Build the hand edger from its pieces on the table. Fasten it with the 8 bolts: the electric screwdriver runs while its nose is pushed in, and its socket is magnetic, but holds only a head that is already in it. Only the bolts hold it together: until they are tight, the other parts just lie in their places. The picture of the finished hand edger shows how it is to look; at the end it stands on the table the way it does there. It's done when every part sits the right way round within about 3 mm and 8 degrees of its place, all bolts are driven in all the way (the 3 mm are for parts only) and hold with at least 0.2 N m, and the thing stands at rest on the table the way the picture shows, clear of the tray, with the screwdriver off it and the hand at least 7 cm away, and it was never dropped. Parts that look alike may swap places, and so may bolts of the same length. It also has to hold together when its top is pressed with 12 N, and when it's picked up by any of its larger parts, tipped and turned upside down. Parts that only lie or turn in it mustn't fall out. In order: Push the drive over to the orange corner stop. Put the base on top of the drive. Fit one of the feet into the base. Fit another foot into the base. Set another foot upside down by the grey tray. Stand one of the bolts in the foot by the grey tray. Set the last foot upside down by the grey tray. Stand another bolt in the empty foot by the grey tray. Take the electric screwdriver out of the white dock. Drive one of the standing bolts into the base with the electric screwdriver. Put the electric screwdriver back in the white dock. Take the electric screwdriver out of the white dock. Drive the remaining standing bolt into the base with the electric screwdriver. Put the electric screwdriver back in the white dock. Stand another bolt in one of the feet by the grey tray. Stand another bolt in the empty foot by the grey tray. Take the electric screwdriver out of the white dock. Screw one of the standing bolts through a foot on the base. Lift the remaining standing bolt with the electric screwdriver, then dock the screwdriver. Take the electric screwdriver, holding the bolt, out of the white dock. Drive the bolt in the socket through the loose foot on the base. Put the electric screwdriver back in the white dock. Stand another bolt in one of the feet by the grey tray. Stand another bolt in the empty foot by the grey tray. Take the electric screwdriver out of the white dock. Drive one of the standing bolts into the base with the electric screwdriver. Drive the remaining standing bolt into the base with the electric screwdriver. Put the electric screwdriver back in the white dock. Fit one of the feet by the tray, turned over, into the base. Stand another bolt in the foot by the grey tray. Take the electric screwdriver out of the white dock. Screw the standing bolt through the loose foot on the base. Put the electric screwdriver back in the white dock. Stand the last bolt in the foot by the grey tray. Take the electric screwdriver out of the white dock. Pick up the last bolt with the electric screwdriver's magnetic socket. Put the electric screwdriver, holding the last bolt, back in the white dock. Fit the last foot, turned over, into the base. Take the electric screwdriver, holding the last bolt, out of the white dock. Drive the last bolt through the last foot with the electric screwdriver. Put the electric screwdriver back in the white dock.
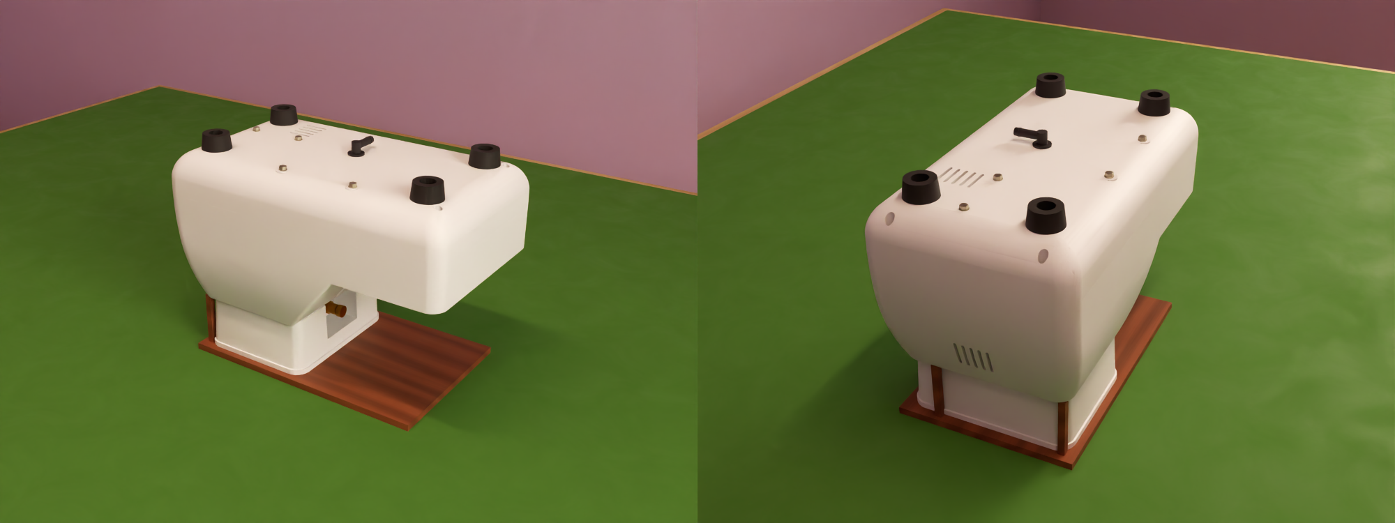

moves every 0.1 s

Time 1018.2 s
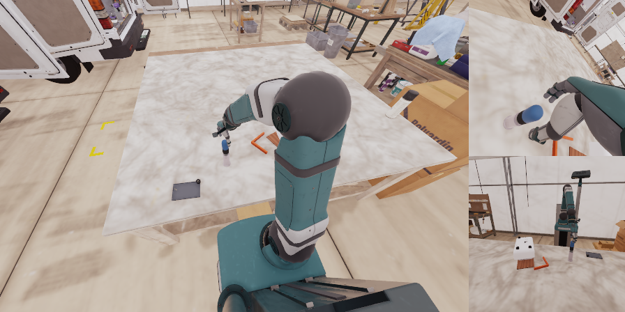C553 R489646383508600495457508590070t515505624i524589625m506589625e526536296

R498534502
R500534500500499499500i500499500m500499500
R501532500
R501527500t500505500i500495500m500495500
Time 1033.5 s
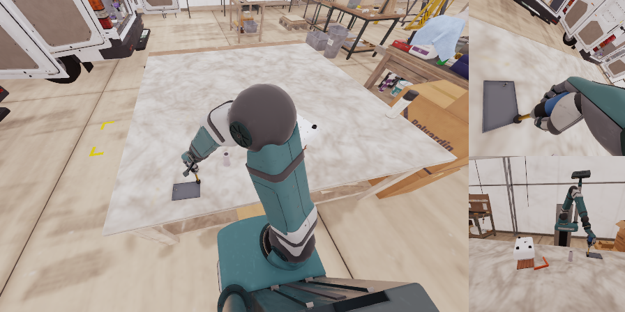C553 R451661352508600498426508567028t515526624i524569625m506569625e510540296

R501487501500500500500
R501485501
R501485501
R501490500
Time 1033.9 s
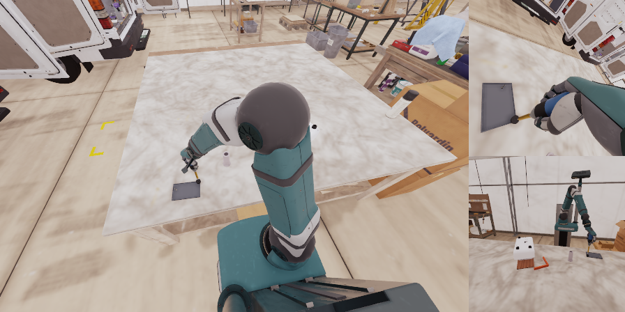C553 R451656352509600498426508567028t515526624i524569625m506569625e513538293

hold
hold
hold
hold
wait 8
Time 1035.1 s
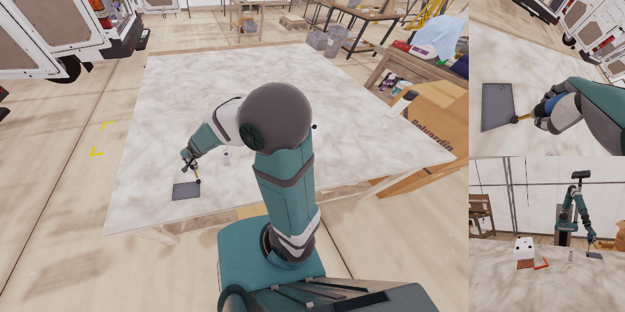C553 R451656352509600498426508567028t515526624i524569625m506569625e513537293

hold
Rt502529489
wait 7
R502498502500501500500
R509494507500503500500
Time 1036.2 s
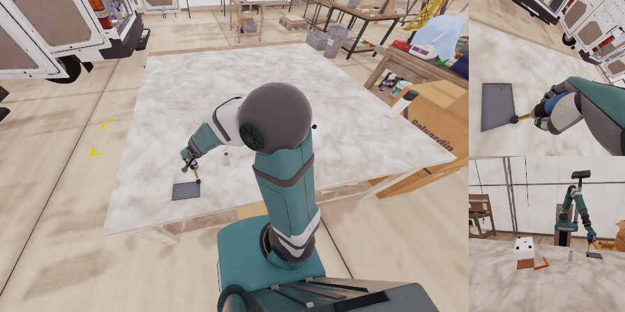C553 R451655352509600498426508567028t515526624i524569625m506569625e514537293

R518488512500505500500
R527482519500507500500
R533477524500510500500
R537474527500511500500
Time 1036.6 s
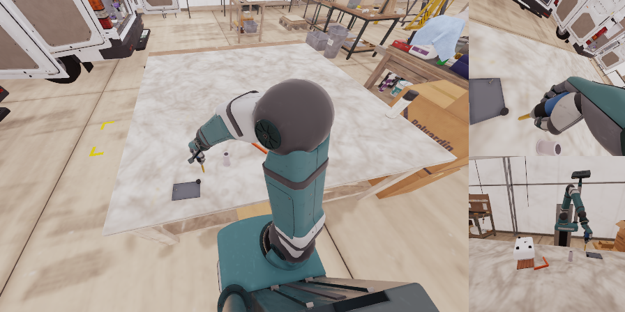C553 R462649359508600497434508575028t515526624i524569625m506569625e520535290

R539473528501511500500
R540474528501511500500
R541476526500511499500
R543475526500511499500
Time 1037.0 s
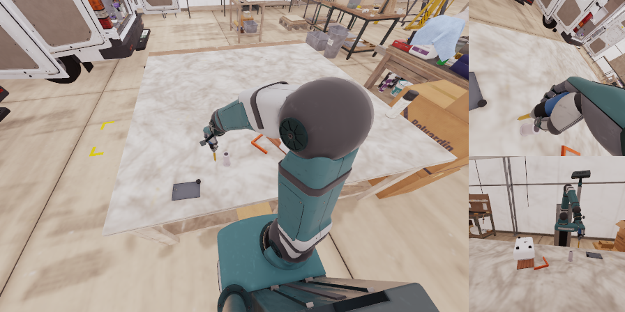C553 R478638370507600496447508585028t515526624i524569625m506569625e527533287

R545474525500511499500
R545473524500511499500
R544473523500511499500
R544475523501511499500
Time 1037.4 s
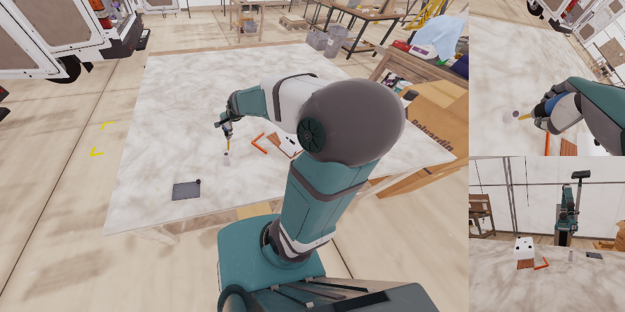C553 R495627380507600494462508592028t515526624i524569625m506569625e532532284

R544476523501510499500
R546477522500510499500
R548477522500511499500
R547477521500511500500
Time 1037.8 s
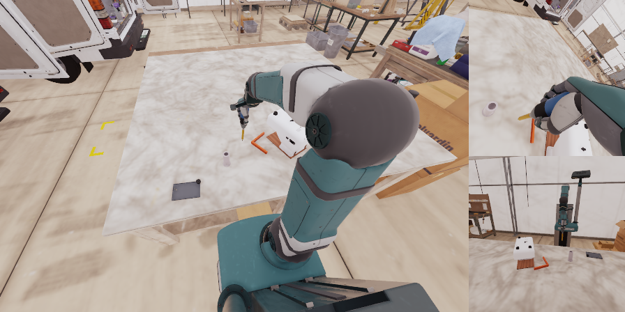C553 R514618389506600493477508597028t515526624i524569625m506569625e535532284

R546478520500510500500
R547479520500510499500
R548479520501510499500
R549480519501509499500
